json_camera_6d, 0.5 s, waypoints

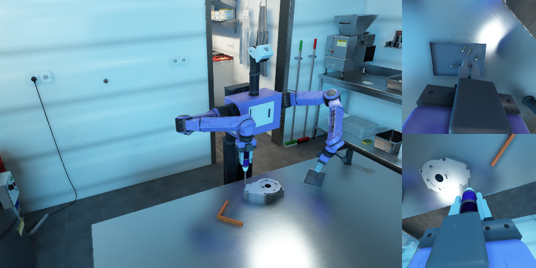R 229 138 1401, 5 90 43, -97 15 -20, 35. L 690 207 1607, -19 78 59, 63 -37 68, 9. Base. Camera 964, -5 -90 -43
{"right": {"position": [0.229, 0.138, 1.401], "rotation": [0.248, 0.407, -0.879, -0.967, 0.155, -0.201], "gripper": 0.035}, "left": {"position": [0.690, 0.207, 1.607], "rotation": [-0.752, -0.502, 0.426, 0.632, -0.367, 0.682], "gripper": 0.009}, "base": [0.000, 0.000, 0.000]}

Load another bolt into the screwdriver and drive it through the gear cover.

{"right": {"position": [0.229, 0.136, 1.401], "rotation": [0.246, 0.409, -0.879, -0.968, 0.152, -0.200], "gripper": 0.025}, "left": {"position": [0.691, 0.210, 1.609], "rotation": [-0.687, -0.556, 0.468, 0.701, -0.336, 0.629], "gripper": 0.009}, "base": [0.000, 0.000, 0.000]}
